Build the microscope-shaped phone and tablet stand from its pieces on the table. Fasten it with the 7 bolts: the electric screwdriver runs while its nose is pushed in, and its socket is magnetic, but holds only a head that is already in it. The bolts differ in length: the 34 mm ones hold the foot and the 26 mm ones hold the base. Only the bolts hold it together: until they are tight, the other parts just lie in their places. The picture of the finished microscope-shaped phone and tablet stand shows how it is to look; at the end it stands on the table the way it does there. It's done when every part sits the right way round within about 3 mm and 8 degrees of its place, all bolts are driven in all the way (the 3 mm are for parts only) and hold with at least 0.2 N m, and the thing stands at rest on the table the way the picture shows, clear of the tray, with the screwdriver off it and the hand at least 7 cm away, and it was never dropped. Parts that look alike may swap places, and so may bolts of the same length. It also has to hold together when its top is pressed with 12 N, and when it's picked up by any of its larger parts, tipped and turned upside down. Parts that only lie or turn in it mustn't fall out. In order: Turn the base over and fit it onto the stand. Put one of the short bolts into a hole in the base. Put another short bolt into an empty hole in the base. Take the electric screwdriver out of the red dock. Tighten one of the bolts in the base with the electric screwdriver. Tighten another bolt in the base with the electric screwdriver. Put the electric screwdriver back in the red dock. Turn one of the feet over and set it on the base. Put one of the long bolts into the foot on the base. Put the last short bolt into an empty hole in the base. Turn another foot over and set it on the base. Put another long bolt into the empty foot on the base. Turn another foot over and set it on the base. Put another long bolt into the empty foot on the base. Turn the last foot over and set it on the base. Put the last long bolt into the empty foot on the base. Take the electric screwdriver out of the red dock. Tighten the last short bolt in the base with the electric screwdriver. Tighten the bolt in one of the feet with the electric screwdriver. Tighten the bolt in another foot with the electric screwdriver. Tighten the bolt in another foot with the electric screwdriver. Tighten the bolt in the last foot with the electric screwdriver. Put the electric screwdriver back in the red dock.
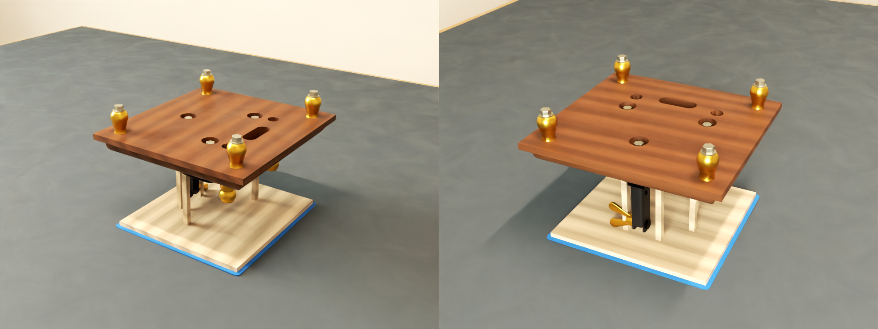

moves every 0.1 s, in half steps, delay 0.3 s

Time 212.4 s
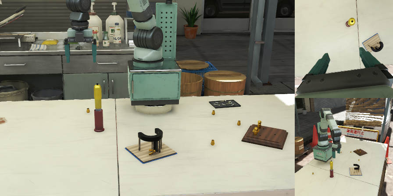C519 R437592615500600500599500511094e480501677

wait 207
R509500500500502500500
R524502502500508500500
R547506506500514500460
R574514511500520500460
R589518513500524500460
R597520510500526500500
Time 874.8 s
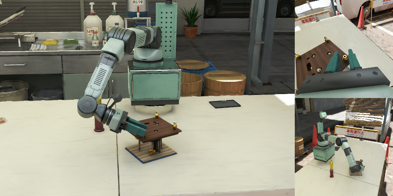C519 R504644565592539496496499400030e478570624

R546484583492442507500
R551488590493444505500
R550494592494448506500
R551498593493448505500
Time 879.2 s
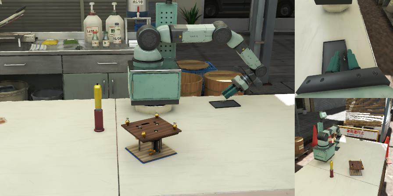C519 R609669736423564493479486597026e595578722

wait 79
R500504500500498500490
R500508500500496500500
R500510500502496501500
R500512500503496499500
R500514500503496499500
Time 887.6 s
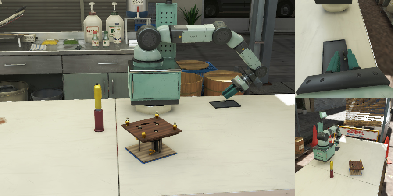C519 R609669736423564492479486597026e595579722

R499512502502496501500
R499512502
R500510500
R500510500
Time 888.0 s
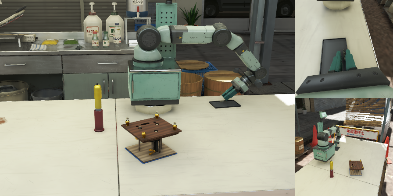C519 R609672736424564491476485596016e595581722

R500508500
R500506500
R500506500
R500506500
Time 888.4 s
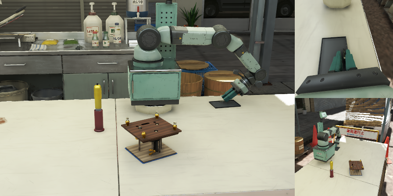C519 R609674736423564490475485596016e595583723

R500500500
hold
hold
hold
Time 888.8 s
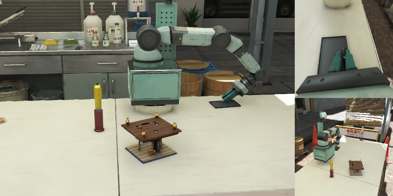C519 R609674736423563490475485596016e595585723

hold
hold
hold
hold
R497500501500500500484
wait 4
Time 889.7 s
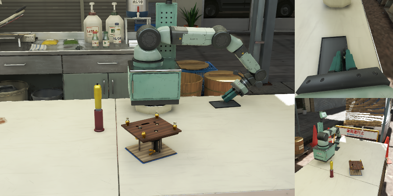C519 R609674736423564490475485596016e595584723

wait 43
R500492500
R499482497501500498500
R490474485505504496500
R481470469508508493500
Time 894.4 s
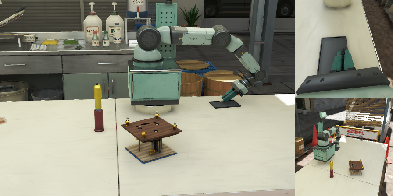C519 R609674736423564490475485596011e595584723

R467470448512512491500
R456476435516514488500
R449480423517514486500
R449482423514510487500
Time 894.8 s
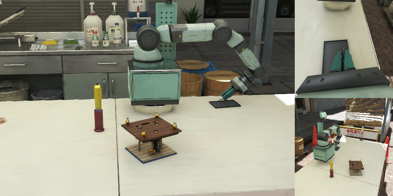C519 R607670733425566494477482596011e595574718

R449482419511510488500
R450484422510510490500
R449482419509510489500
R449482419507508488500
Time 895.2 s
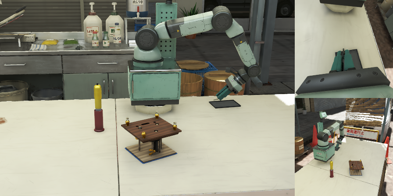C519 R597665718432573509484474595011e591556700

R448480416507508488500
R446478415508510486500
R447478418506510485500
R447480418505510487500
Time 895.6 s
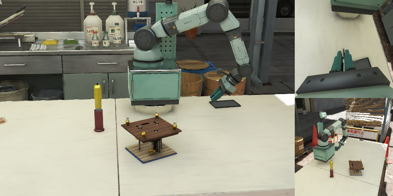C519 R586661701439577518488469594011e583545685

R447480418505510487500
R447480418503508486500
R449480419502508485500
R449478415502508485500
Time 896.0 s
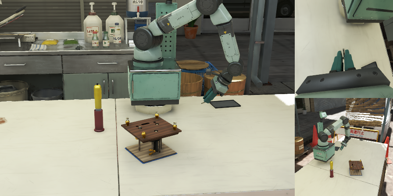C519 R575657683449582526491465593011e570535670

R448478412501508487500
R451480415500508488500
R452482418500508488500
R449482419498506487500
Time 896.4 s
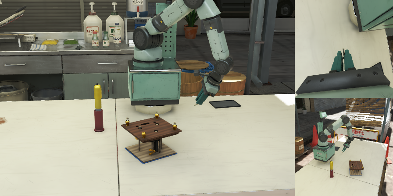C519 R564653665461587531493464593011e555528659

R451480420498506487500
R453480416498508487500e442488481
R450480413496508486500
R449482415495506488500
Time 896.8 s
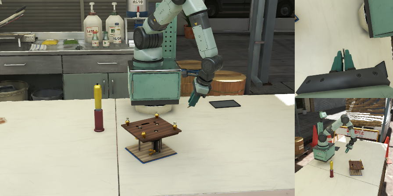C519 R553648648471590533495464593011e540524652

R449482415495508488500
R449482410493508487500
R450484413491508488500
R450486413489508487500
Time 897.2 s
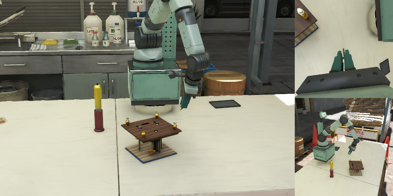C519 R543644630481593532497467594011e527522647

R449486410489510487500
R449486407488510489500
R446486408485510490500
R447488411485510490500
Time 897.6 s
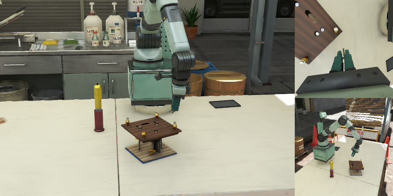C519 R532641611492596527500473596011e515522643

R446490408484510491500
R446492408481510494500
R446494408480510496500
R449496415481510497500
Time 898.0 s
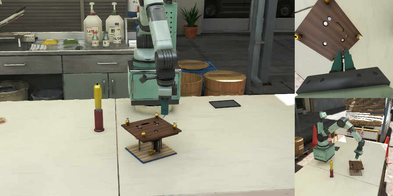C519 R521638591502598519505481598011e505526640

R456500430483508497500
R468502450488506498500
R484500471491504500500
R492500486
